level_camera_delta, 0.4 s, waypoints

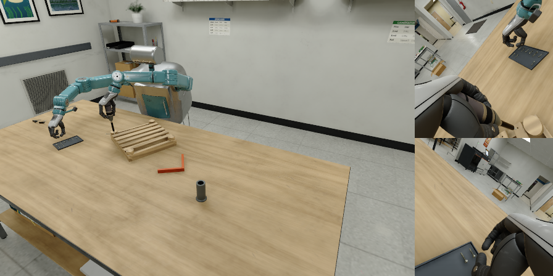R -886 710 1297, 11 98 -16, -27 -13 -95, 1, tips 18 35 107, 18 59 108, 7 43 74. L -569 577 1316, 6 100 3, 71 -7 71, 25, tips 16 -26 124, 23 -66 124, 6 -66 123. Base. Camera 761, -1 49 87, 100 2 0

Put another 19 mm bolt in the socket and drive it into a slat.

R492524491503510499499t500500500i500500500m500500500 L500499500500500500485t502467487i499515495m500514493 B500500500
